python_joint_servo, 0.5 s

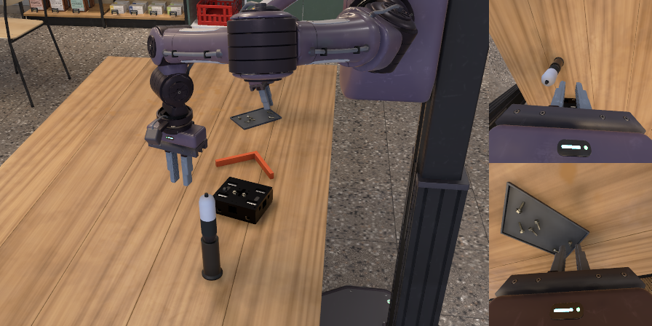R joints 69 62 -111 61 -65 13 -77, 371 -518 38, -25 6 -97, -21 -98 -1, 18. L joints 115 55 -124 111 -73 8 37, 448 267 253, 0 0 -100, 96 -28 0, 20. Torso joints 808. Base. Camera 144 1197 896, 15 -83 -53, -99 -17 -3
right.servo_j([1.213, 1.085, -1.939, 1.059, -1.136, 0.234, -1.345])
right.gripper.move(0.018)
left.servo_j([2.002, 0.954, -2.158, 1.930, -1.269, 0.148, 0.643])
left.gripper.move(0.020)
torso.move(0.808)
base.move(0.000, 0.000, 0.000)

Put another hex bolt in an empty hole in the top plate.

right.servo_j([1.158, 1.029, -1.943, 0.979, -1.095, 0.258, -1.341])
right.gripper.move(0.013)
